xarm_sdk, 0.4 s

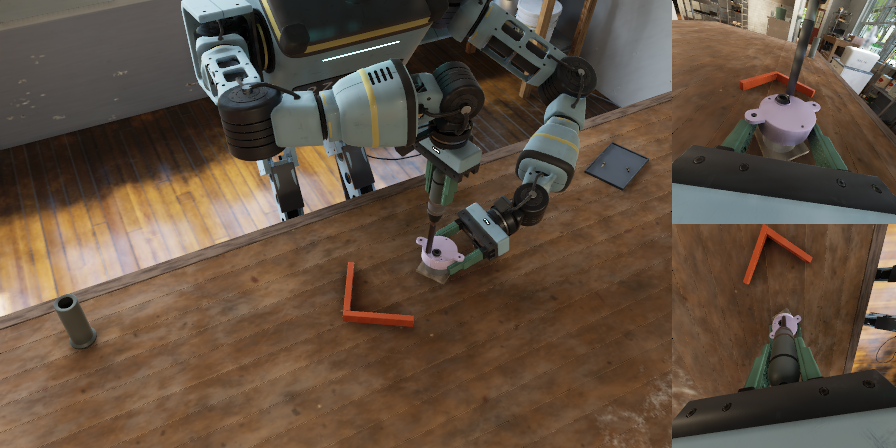R 502 -15 987, -2 2 -100, -98 -17 1, 30. L 499 23 797, 0 -97 -26, -100 0 0, 68. Base. Camera 1139 -537 1727, -62 31 -72, 44 90 1
right.set_servo_cartesian([501.8, -15.5, 986.9, 179.3, 1.1, -79.9])
right.set_gripper_position(235)
left.set_servo_cartesian([498.7, 22.7, 796.7, -179.7, -74.9, -90.2])
left.set_gripper_position(523)
base.move(0.0, 0.0, 0.0)

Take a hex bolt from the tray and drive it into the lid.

right.set_servo_cartesian([501.2, -15.3, 978.9, 179.3, 1.1, -79.9])
right.set_gripper_position(3)
left.set_servo_cartesian([498.5, 22.6, 796.9, -179.9, -74.9, -89.9])
left.set_gripper_position(475)
base.move(0.0, -0.2, 0.0)
